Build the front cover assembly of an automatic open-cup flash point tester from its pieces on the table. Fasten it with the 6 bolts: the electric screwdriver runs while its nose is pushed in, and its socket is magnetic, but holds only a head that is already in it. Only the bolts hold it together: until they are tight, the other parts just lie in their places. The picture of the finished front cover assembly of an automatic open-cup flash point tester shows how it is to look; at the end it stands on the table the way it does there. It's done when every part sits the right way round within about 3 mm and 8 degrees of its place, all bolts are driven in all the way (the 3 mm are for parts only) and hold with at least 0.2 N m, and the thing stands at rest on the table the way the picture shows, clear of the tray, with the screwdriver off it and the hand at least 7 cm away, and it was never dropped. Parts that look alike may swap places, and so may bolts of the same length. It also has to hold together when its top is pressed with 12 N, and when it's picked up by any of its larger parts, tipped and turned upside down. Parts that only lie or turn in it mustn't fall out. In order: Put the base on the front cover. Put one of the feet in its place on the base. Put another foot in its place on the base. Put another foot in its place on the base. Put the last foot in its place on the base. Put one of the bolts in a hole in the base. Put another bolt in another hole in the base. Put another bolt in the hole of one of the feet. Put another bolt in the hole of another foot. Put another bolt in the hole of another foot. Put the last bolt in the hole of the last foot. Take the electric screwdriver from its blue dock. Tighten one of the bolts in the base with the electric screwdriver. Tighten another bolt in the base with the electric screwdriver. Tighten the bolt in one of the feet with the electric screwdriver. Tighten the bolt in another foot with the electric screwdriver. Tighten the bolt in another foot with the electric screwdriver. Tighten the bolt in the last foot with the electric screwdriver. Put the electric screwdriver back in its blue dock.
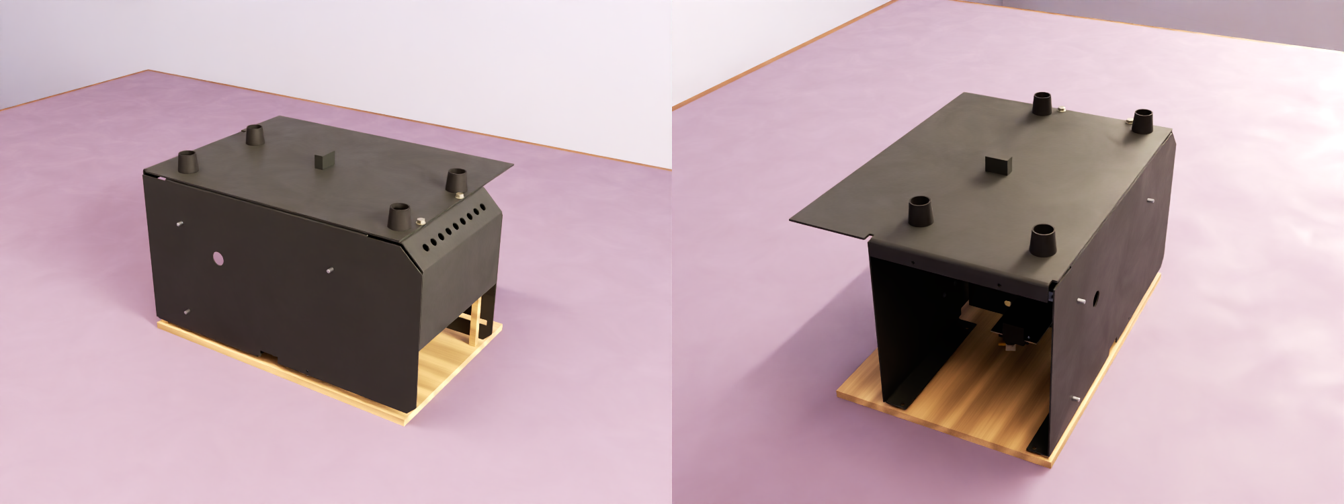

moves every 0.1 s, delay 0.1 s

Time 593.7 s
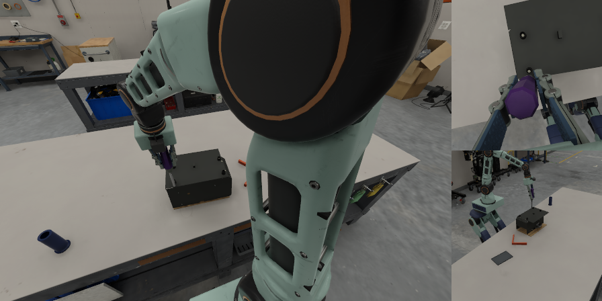C540 R449603356491596525595501531027e510504278

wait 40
R500499501
hold
R500498502
hold
R501498501
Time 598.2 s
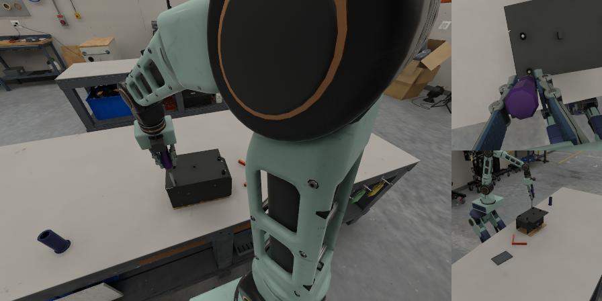C540 R449602356491596525595501531027e510504278

R501499501
R500499501
R500499501
hold
